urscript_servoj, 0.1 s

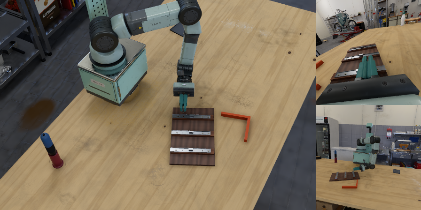R joints -42 76 -1 113 -76 77 9, 358 -3 67, 43 -89 -16, -90 -44 0, 5. Camera 917 -1001 1465, -37 53 -77, 86 51 -6
servoj([-0.7329, 1.3337, -0.0246, 1.9786, -1.3294, 1.3414, 0.1573])
rq_move(241)

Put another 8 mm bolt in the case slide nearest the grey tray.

servoj([-0.7341, 1.3826, -0.0351, 1.9463, -1.3411, 1.3393, 0.1719])
rq_move(245)
